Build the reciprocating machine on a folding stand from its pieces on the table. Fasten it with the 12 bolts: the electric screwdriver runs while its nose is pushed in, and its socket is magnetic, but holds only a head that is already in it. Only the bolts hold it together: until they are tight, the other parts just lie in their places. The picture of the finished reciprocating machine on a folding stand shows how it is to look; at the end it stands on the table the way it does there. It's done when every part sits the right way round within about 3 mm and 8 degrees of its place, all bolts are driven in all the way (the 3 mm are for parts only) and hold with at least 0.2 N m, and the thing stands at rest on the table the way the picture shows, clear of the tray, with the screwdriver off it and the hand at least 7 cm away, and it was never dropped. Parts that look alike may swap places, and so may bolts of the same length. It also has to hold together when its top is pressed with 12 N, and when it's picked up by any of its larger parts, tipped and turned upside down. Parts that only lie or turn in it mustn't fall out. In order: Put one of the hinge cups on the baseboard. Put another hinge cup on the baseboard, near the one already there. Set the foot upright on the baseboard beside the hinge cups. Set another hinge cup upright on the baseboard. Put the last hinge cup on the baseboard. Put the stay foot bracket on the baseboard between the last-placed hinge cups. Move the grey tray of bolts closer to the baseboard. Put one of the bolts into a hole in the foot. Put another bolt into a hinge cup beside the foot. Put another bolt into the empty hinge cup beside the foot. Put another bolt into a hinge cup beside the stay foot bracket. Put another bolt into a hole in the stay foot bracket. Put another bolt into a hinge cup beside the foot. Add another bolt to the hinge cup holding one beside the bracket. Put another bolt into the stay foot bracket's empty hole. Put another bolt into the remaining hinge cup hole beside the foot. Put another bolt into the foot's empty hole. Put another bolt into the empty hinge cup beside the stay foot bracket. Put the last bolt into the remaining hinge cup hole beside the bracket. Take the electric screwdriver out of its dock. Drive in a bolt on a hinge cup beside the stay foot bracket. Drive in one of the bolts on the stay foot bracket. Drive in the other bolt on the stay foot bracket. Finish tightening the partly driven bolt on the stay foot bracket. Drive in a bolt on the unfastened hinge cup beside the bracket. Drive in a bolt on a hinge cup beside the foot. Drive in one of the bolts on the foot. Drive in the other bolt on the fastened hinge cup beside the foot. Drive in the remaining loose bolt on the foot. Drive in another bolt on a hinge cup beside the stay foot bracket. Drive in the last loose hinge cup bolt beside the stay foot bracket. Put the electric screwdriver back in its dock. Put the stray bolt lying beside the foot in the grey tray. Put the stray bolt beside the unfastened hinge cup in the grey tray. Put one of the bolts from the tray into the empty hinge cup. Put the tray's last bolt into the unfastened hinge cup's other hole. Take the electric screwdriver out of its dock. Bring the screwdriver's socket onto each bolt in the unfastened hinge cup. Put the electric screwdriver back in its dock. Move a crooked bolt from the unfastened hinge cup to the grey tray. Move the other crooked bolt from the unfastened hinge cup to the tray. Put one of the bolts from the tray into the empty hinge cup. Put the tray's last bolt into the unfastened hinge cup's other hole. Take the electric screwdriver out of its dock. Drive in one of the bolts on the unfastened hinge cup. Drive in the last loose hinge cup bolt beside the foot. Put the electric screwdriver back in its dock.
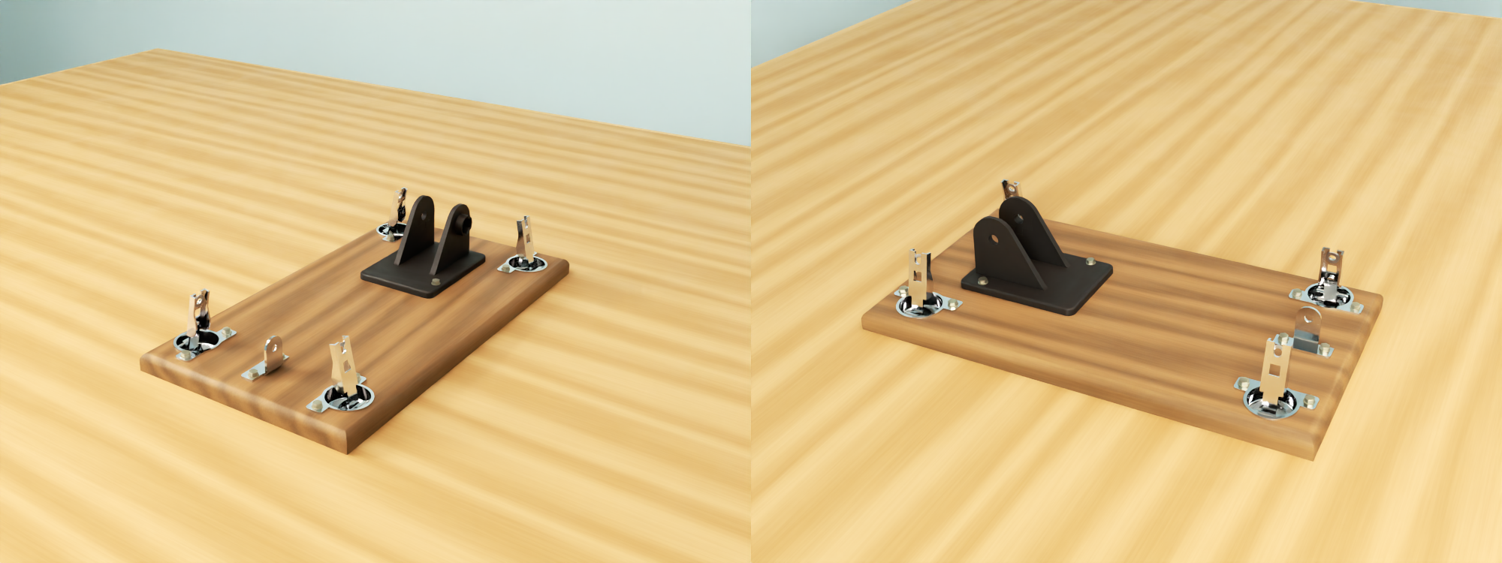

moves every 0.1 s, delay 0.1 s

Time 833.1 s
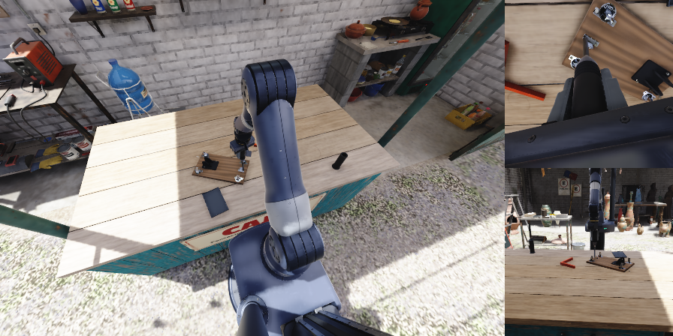C555 R485672390491599513418500443033e507547333

hold
hold
hold
hold
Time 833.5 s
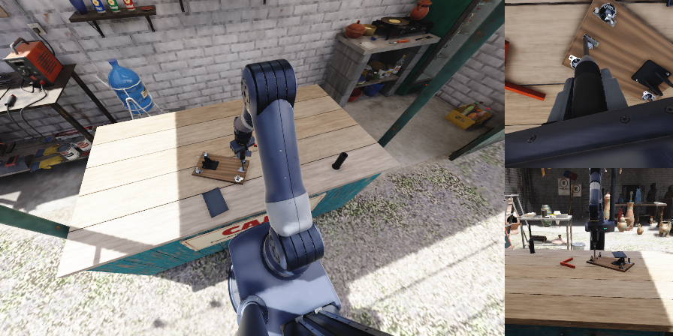C555 R485672390491599513418500443033e507547333

hold
hold
hold
hold
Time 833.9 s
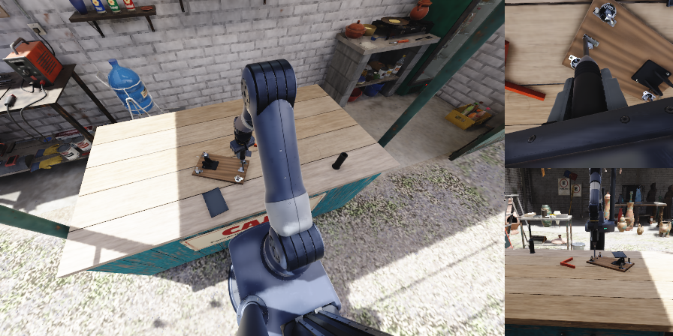C555 R485672390491599513418500443033e507547333

hold
hold
hold
hold
